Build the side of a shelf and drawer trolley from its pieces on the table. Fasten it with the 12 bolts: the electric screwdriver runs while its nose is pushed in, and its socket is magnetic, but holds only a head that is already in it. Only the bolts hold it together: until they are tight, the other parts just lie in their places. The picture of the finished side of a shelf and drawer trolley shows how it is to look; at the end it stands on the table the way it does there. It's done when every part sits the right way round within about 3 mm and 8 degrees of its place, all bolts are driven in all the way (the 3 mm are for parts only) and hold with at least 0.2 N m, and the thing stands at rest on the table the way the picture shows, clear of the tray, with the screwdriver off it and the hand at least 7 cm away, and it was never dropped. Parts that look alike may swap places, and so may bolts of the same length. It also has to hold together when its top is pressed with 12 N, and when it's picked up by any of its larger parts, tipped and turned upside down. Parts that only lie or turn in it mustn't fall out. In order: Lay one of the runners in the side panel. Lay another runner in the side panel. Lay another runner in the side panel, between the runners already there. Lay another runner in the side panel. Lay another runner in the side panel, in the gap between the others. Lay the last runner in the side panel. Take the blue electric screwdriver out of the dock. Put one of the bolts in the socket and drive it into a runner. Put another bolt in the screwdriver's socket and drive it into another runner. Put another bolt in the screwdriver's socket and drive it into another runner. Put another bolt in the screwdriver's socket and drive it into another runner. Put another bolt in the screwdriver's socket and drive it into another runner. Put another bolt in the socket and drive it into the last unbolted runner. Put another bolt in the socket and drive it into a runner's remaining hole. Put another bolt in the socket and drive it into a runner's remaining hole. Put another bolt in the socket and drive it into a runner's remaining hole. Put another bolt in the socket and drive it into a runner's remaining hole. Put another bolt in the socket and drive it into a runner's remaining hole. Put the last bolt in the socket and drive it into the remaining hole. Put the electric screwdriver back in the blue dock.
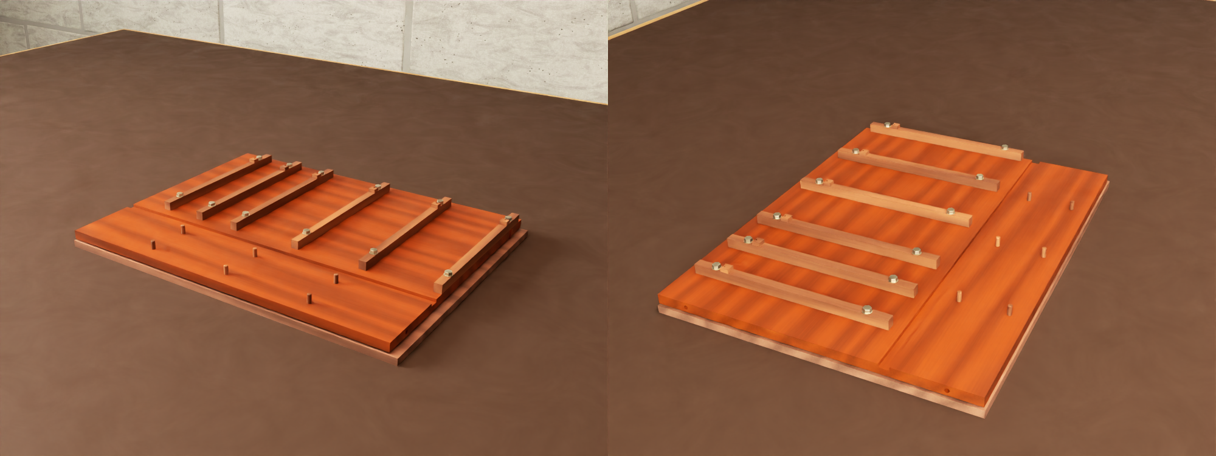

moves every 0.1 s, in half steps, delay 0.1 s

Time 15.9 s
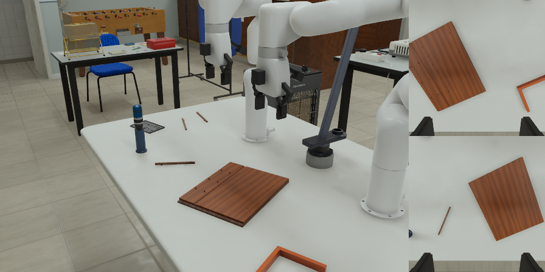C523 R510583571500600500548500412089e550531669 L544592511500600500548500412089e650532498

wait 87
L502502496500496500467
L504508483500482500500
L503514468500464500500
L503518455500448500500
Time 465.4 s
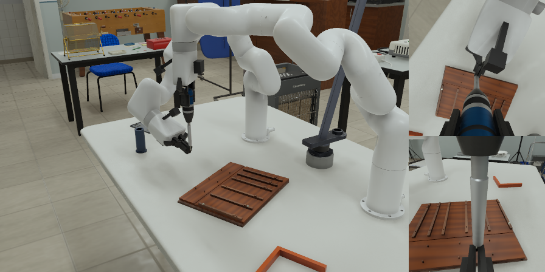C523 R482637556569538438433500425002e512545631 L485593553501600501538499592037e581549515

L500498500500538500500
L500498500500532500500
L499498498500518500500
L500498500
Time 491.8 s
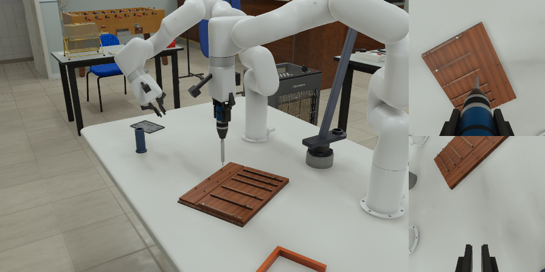C523 R453626624552578467415545473010e519538644 L517603535500600501453499588037e624530511

R472500586531518505500 L584516450
R469498589531520508500 L583526449
R466500589529520509500 L569536455
R466508589528520507500 L556546467
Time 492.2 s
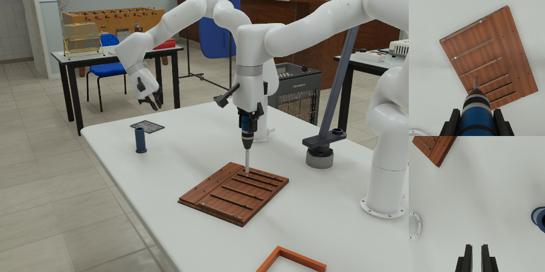C523 R448626640546586476411546493010e519538646 L532607525500600501452499588037e638529510

R465516587529522509500 L532548479
R468516587529522509500 L506538492
R467518590528522510500e486508496 L497520500
R466522589526522512500
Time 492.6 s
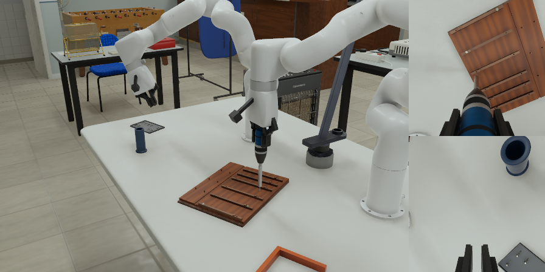C523 R441628659538592488410539517010e516539647 L540617521500600501452499588037e644530510

R463522586528522513500
R463524588528522513500
R466526586525522513500
R469526592525522516500
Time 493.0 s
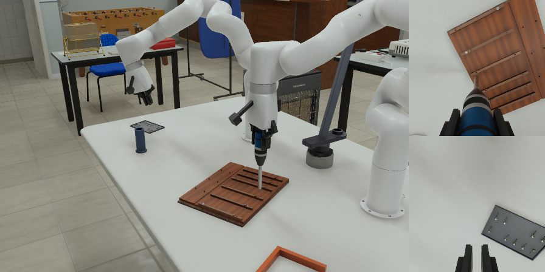C523 R433633678529596501412527538010e512542647 L540618521500600501452499588037e643530510

R469528589523522517500
R471534585523522517500
R477550576519520515500
R482566567515516514500
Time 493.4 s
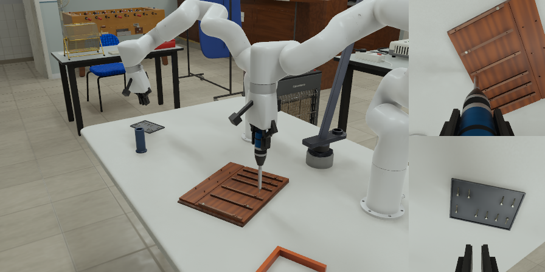C523 R427639697520597513418510556010e507545648 L540618521500600501452499588037e643530510

R487580549509510508500e460536498
R485586529
R489574515
R496550511
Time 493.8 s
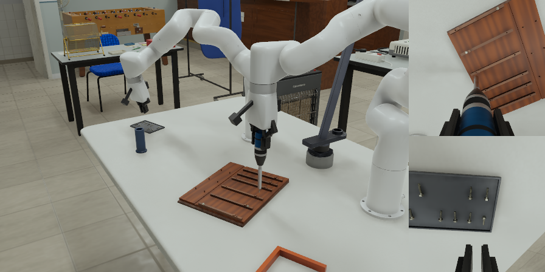C523 R423655708516597518422501563010e498553648 L540618521500600501452499588037e643530510

R496524501
R502512499
R500500500501500502500
hold
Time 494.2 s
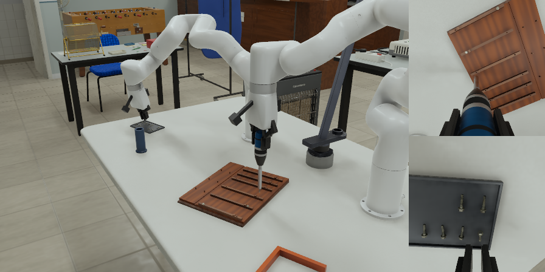C523 R423662710516597519422501563010e496556649 L540618521500600501452499588037e643530510

hold
hold
R500500500
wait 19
L496504498499500498500
L493508498497500500500
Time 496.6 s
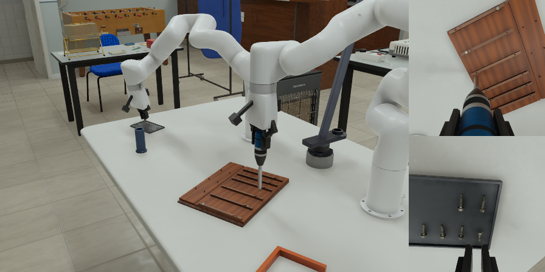C523 R423662710516597519422500563010e496556649 L540618521500600501452499588037e643530510

L494510500
L497508500
L500508500
L500504500
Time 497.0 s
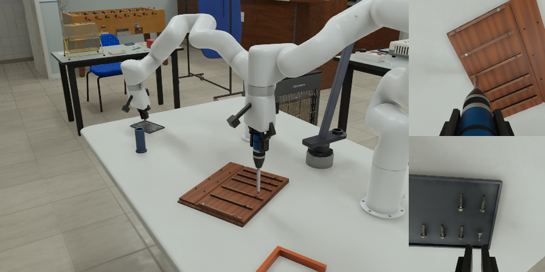C523 R423662710516597519422500563010e496556649 L539620520500600500453500588037e641530510

hold
hold
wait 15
L500500500
L500502500
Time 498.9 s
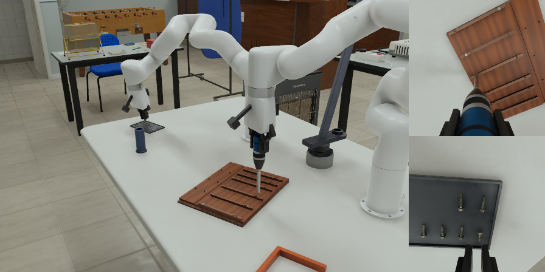C523 R423662710516597519422500563010e496556649 L539621520500600500452500588037e641530510

L500504500
L500502500
L500502500
hold
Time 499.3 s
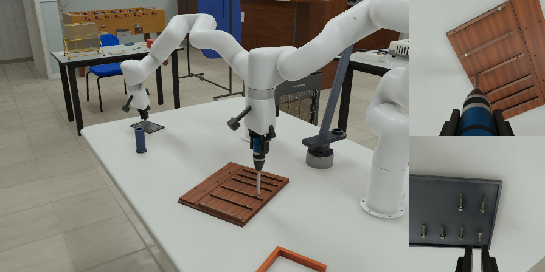C523 R423662710516597519422500563010e496556649 L539622520500600500452500588037e641530510

L500502500
L500502500
L500504500
L500502500
